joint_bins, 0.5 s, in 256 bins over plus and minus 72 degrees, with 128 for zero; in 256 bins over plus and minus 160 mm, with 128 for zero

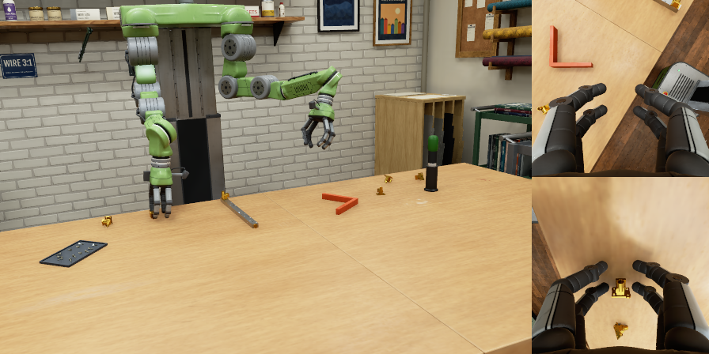R joints 3 2 59 28 27 -106 29, 555 -254 778, 1 -12 -99, 100 3 0, 34, tips 18 -25 146, 18 25 147, -18 25 146, -18 -26 147. L joints 32 -14 91 25 71 -127 49, 505 336 931, 21 -37 -91, -87 -50 0, 40, tips 18 28 146, 18 -28 146, -18 -28 146, -18 28 146. Torso joints 709. Base. Camera 2014 -424 1242, -91 34 -25, 36 93 -5

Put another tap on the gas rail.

128 128 128 128 128 128 128 32 128 133 128 128 123 128 128 124 128 128 134 128 128 128 128 128 128 128 128 80 128 128 128 128 128 128 128 128 128 128 128 128 128 128 128 128
